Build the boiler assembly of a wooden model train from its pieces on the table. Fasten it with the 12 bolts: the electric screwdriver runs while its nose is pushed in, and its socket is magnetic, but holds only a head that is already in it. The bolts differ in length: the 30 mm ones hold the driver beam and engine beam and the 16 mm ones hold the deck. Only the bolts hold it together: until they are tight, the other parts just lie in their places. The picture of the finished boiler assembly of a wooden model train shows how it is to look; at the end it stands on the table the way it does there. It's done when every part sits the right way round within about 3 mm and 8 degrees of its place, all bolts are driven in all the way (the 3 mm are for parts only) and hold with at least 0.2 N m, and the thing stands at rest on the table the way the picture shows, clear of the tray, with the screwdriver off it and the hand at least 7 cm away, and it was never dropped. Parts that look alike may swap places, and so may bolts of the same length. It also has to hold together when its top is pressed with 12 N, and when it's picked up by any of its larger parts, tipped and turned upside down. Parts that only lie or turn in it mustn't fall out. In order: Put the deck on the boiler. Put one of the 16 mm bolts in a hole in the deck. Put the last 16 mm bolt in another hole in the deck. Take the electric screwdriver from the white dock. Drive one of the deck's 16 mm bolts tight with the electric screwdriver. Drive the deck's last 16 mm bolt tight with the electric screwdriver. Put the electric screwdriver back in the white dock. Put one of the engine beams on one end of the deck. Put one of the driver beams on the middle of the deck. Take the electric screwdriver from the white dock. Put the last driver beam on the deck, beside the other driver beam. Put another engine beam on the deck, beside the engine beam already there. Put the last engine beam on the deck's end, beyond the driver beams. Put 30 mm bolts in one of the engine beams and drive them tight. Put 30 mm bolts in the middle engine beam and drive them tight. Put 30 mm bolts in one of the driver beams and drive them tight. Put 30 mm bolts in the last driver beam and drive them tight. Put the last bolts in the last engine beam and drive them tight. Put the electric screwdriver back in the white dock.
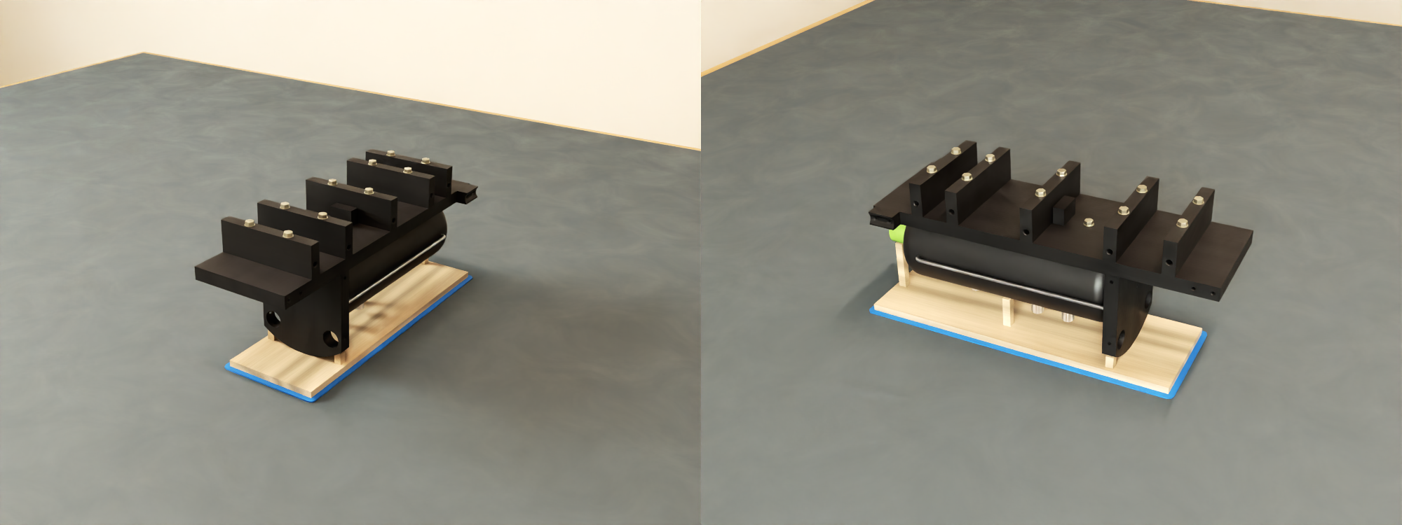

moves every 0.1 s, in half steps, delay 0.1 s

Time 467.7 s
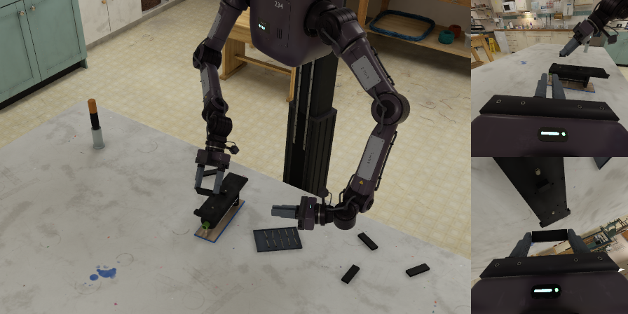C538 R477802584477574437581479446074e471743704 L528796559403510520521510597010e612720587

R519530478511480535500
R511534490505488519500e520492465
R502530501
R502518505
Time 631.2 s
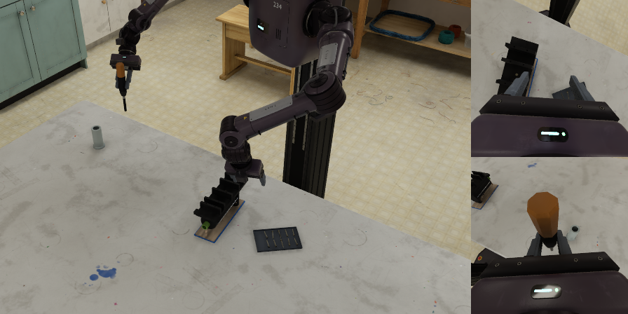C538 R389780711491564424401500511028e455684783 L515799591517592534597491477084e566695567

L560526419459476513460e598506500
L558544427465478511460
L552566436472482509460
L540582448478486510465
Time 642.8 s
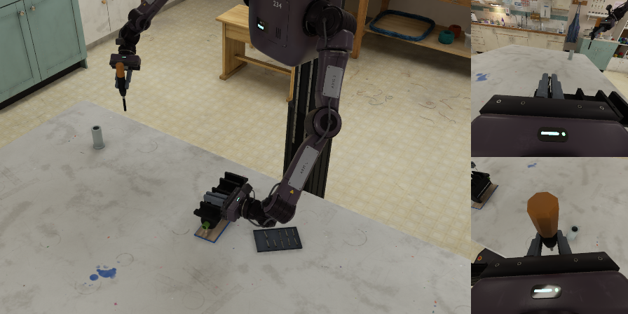C538 R389780711491564424401500511028e455684783 L476801580411507544544498590006e565737592

hold
hold
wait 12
L504498502
L503500503
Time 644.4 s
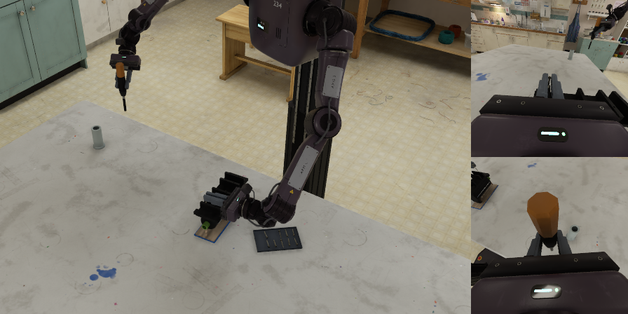C538 R389780711492564424401500511028e455684783 L476801580411507544544498590006e565737592

hold
L504500502
L504502500
hold
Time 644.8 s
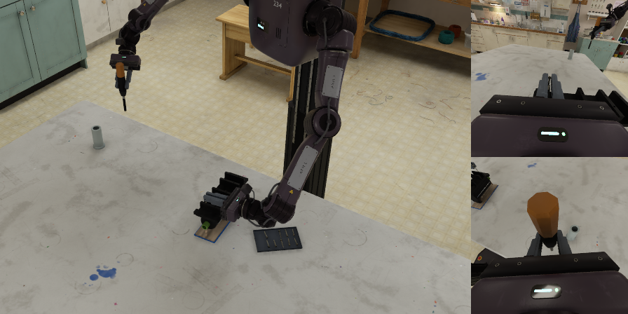C538 R389780711492564424401500511028e455684783 L476802580411507544544498590006e564737592

L502502501
L502502501
L504502502
L504504502
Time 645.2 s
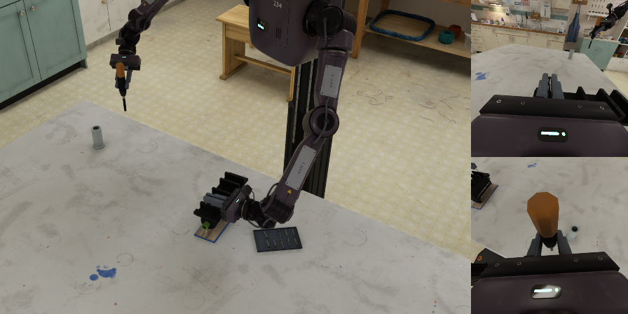C538 R389780711492564424401500511028e455684783 L476802580411507544544498590006e563737591

hold
hold
hold
hold
hold
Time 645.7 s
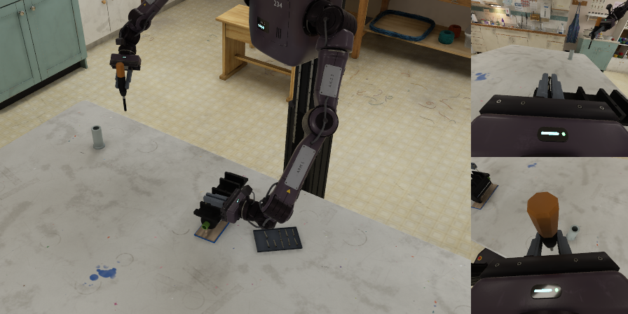C538 R389780711492564424401500511028e454684783 L476802580411506544544498590006e563737591

hold
hold
hold
hold
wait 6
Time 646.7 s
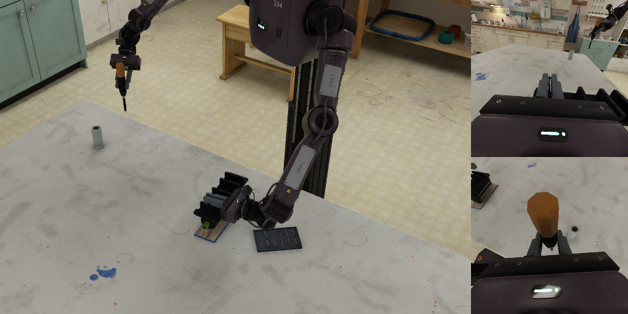C538 R389780711491564424401500511028e454684783 L476802580411506544544498590006e563737591

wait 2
L504500502
L504496502
L504494502
L505494502
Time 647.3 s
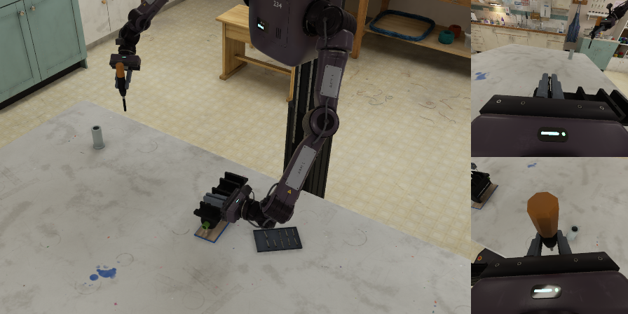C538 R389780711492564424401500511028e455684783 L475802580411507544544498590006e564737592

L506498501
L504500500
L502500501
L504502502
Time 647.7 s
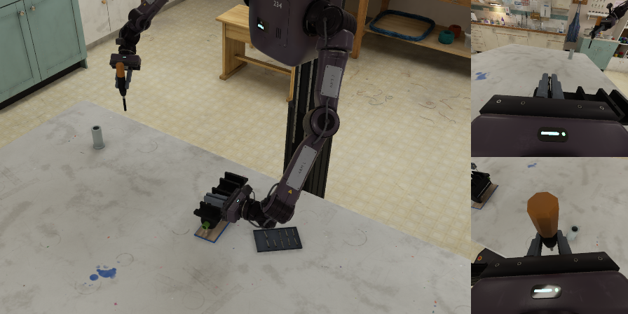C538 R389780711491564424401500511028e455684783 L476802580411507544544498590006e564737592

L504502502
L504502502
hold
hold
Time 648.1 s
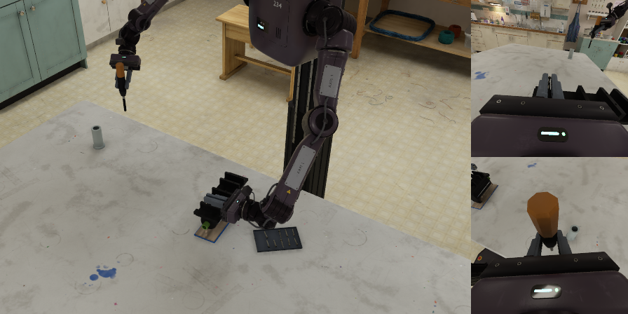C538 R389780711492564424401500511028e455684783 L476803580411507544544498590006e563737592

hold
hold
hold
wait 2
L503504499
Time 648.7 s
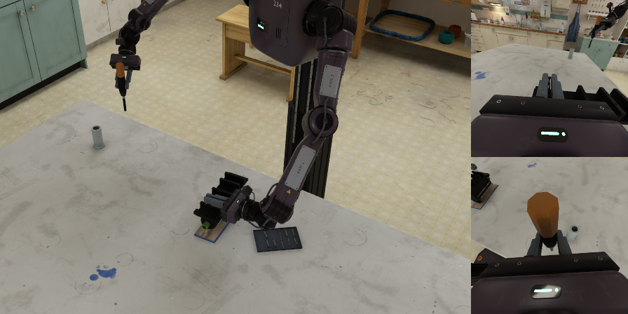C538 R389780711492564424401500511028e455684783 L476803580411507544544498590006e563737592

L503510499
L504512502
L504512502500500500506
L504508502
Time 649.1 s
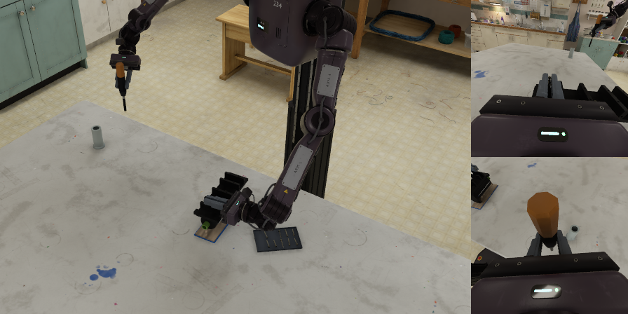C538 R389780711492564424401500511028e455684783 L476806580411507544544498590006e561736592

hold
hold
hold
hold
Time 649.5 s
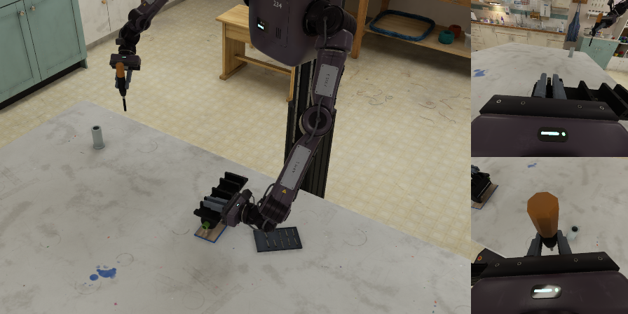C538 R389780711492564424401500511028e455684783 L476807580411507544544498590012e560736592

hold
hold
hold
hold
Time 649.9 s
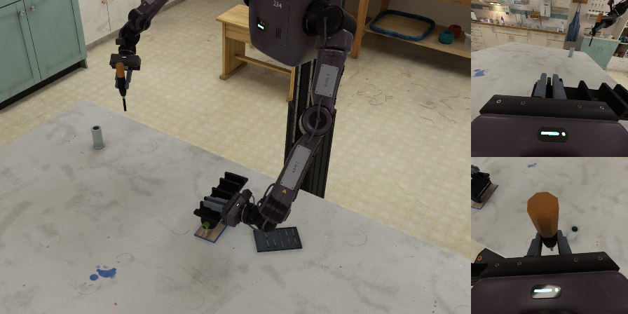C538 R389780711492564424401500511028e455684783 L476807580411507544544498590012e560736592

hold
hold
hold
hold
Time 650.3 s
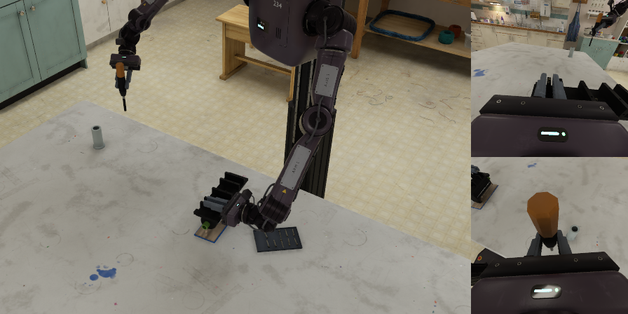C538 R389780711492564424401500511028e455684783 L476807580411507544544498590012e560736592

hold
hold
hold
hold
